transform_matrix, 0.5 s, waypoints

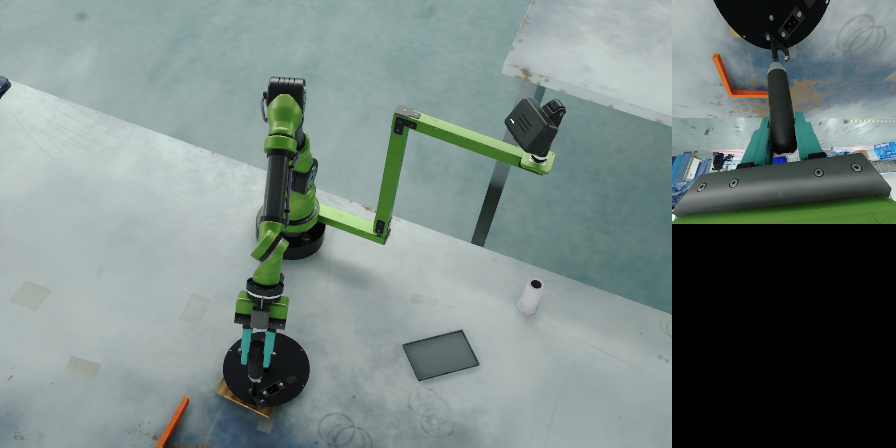R 478 131 970, 51 14 -85, -29 96 -2, 31. Camera 1297 494 2383, -64 -19 -75, -37 92 9
matrix: -0.807 -0.291 0.514 0.478 -0.259 0.956 0.135 0.131 -0.531 -0.024 -0.847 0.970; gripper: 0.031

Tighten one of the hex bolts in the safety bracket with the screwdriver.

matrix: -0.812 -0.291 0.506 0.475 -0.256 0.956 0.140 0.131 -0.525 -0.016 -0.851 0.964; gripper: 0.000
